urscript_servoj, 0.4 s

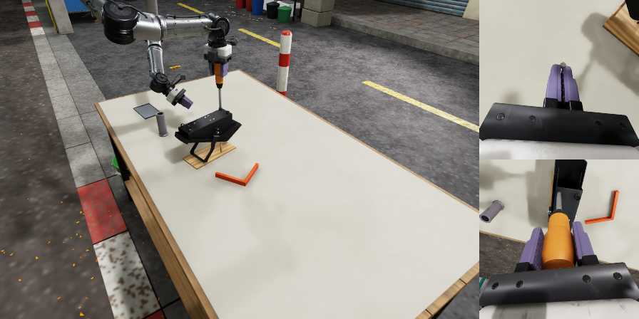R joints 61 13 -80 75 62 -85 -31, 550 -22 340, 0 0 -100, 100 3 0, 37. L joints -11 5 -46 77 -68 -55 97, 314 68 101, 79 22 -57, 26 -97 0, 2. Torso joints 635. Base. Camera 1166 -1004 788, -37 70 -61, 88 47 0
servoj([1.0584, 0.2304, -1.3989, 1.3092, 1.0836, -1.4790, -0.5439]) # right
rq_move(155) # right
servoj([-0.1941, 0.0894, -0.8058, 1.3458, -1.1866, -0.9681, 1.6940]) # left
rq_move(250) # left
set_torso([0.635])
set_base([0.000, 0.000, 0.0000])

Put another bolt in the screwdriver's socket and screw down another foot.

servoj([1.0557, 0.2296, -1.3961, 1.3075, 1.0862, -1.4789, -0.5323]) # right
rq_move(255) # right
servoj([-0.1955, 0.0903, -0.8058, 1.3475, -1.1865, -0.9686, 1.6934]) # left
rq_move(255) # left
